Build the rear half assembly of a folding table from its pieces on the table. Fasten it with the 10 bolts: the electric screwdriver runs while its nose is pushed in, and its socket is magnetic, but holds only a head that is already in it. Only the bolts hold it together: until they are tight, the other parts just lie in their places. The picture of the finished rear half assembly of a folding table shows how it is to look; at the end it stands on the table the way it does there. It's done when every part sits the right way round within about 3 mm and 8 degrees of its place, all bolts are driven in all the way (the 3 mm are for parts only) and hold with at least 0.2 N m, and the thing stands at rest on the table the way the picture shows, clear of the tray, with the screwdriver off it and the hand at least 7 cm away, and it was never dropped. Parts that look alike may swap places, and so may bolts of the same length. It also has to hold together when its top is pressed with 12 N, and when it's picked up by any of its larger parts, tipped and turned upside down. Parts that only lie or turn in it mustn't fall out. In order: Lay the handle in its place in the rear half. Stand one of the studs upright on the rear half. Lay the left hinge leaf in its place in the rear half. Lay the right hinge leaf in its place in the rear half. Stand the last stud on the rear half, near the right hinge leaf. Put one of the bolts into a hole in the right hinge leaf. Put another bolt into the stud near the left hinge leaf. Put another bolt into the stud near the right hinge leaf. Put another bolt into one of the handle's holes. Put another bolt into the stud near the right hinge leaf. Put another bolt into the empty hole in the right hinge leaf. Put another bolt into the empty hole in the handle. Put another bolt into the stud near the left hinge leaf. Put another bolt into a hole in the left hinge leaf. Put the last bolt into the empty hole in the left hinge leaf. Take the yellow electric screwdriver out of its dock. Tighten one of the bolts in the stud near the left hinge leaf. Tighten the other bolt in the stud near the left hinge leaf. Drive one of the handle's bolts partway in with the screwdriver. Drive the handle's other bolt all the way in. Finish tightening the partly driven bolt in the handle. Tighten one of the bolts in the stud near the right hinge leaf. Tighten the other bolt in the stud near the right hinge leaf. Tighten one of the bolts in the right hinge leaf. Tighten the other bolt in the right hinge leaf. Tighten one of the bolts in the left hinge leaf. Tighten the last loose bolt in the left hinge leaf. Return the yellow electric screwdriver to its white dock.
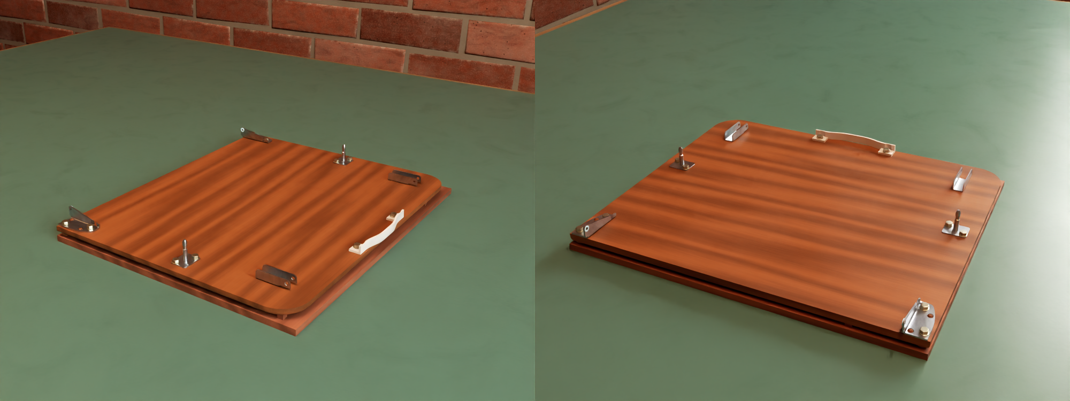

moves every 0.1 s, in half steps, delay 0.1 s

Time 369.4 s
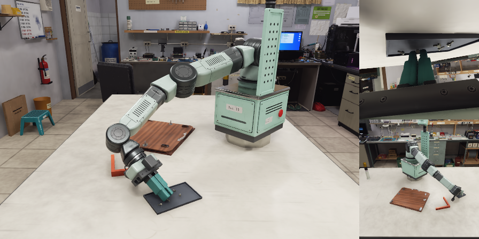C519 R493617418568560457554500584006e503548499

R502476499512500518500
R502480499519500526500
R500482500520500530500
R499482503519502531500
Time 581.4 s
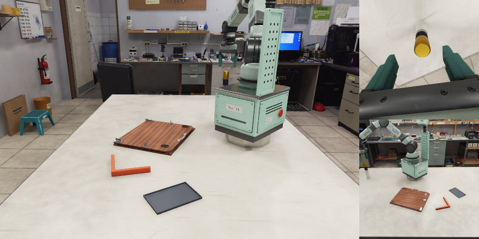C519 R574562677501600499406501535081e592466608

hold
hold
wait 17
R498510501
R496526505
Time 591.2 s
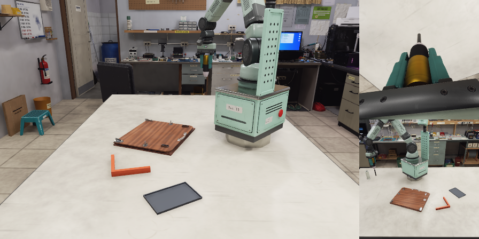C519 R537558638501600500406501535035e573448586

R436516419
R441516418e473496483
R441516420
R441518418
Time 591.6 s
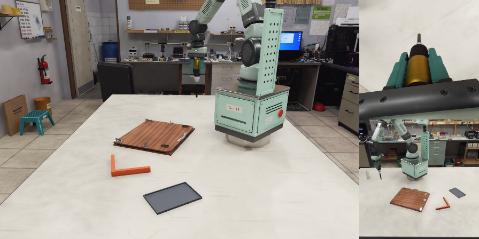C519 R523562621501600500406501535035e566446581

R443520419
R443522419
R445524418
R447524417
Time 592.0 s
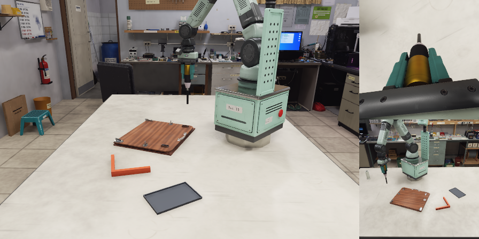C519 R509567601501600500406501535035e557447578

R449526418
R450526420
R455524429
R464520437e462514489
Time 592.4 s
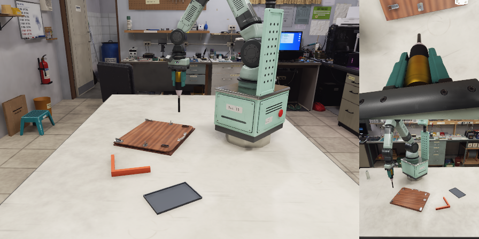C519 R498573584501600500406501535035e547449573

R475516452
R481512465
R486506478
R492502489
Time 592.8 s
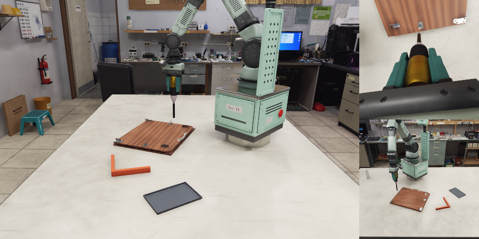C519 R493577574501600500406501534035e540451571

R498500496
hold
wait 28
R499500498
R495506491
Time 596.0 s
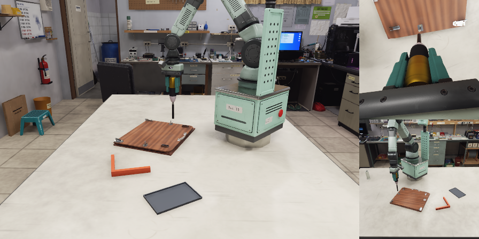C519 R492577573501600500406501535035e539452570

R493512488
R496516493
R499516498
R500510500
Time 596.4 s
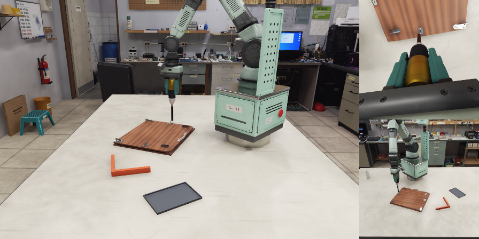C519 R491580572501600500406501535035e536453570

R500504500
R501502502
R500502500
hold
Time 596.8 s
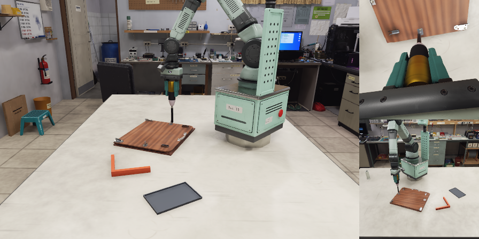C519 R491582572501600500406501535035e535454570

hold
R498500501
R499500503
hold
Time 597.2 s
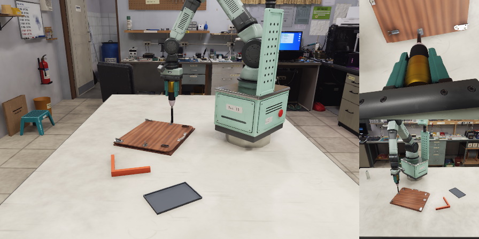C519 R491582572501600500406501535035e534454570

R503498501
R504498500
hold
R501498497
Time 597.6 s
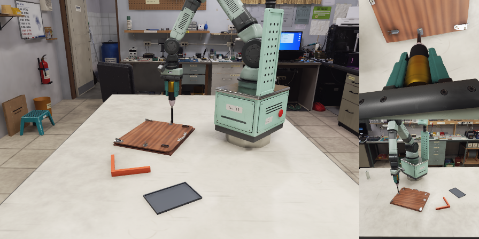C519 R491582572500600500406500535035e535454570

hold
R500500500
R499500503
hold
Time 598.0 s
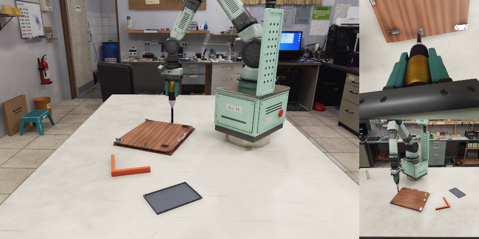C519 R491582572500600500406500535035e535454570

R500500500
hold
R500502500
hold
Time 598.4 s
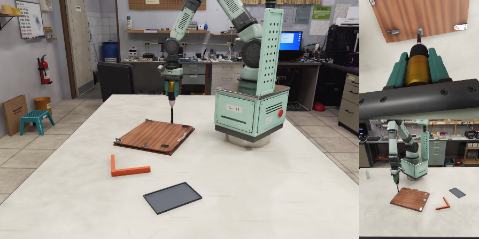C519 R491582572501600500406501535035e534454570

hold
hold
hold
Re475494432
